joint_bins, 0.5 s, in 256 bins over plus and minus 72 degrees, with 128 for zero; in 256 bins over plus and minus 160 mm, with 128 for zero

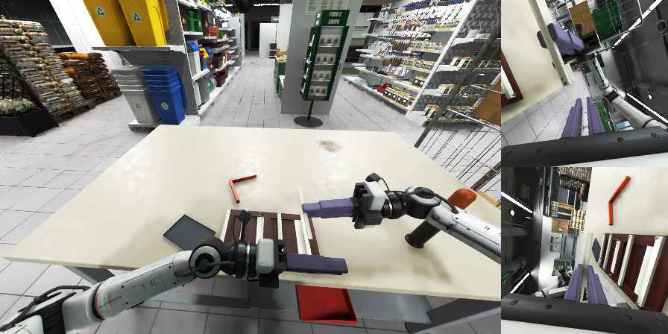R joints 44 59 -57 92 -32 62 -1, 451 -127 163, 0 98 -21, 0 -21 -98, 12. L joints 28 28 -62 118 -94 26 33, 312 -157 168, 3 -100 -8, -21 -8 98, 11. Torso joints 312. Base. Head 4 38. Camera 156 6 534, 79 6 -61, 7 -100 0

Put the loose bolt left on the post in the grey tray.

146 133 115 134 96 130 153 1 133 132 127 132 101 131 124 23 129 128 128 128 128 128
